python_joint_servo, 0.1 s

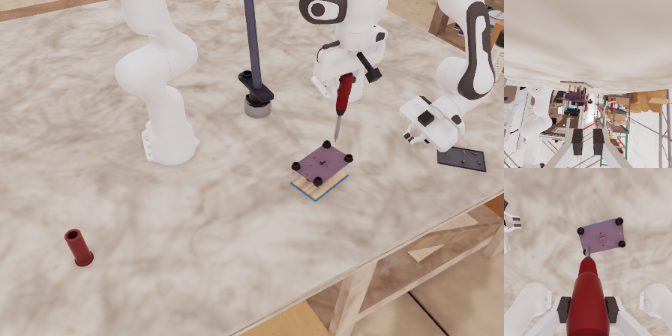R joints 19 -6 31 124 4 61 48, 391 44 1095, 1 1 -100, 0 -100 -1, 37. L joints -18 20 7 141 65 64 28, 465 288 854, -7 -86 -50, 99 -2 -10, 11. Camera 1107 -635 1705, -63 34 -70, 48 88 0
right.servo_j([0.323, -0.096, 0.547, 2.159, 0.062, 1.056, 0.840])
right.gripper.move(0.037)
left.servo_j([-0.307, 0.348, 0.131, 2.460, 1.127, 1.125, 0.493])
left.gripper.move(0.011)

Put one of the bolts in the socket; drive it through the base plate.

right.servo_j([0.315, -0.205, 0.510, 2.308, 0.117, 1.013, 0.759])
right.gripper.move(0.027)
left.servo_j([-0.269, 0.326, 0.104, 2.445, 1.063, 1.006, 0.608])
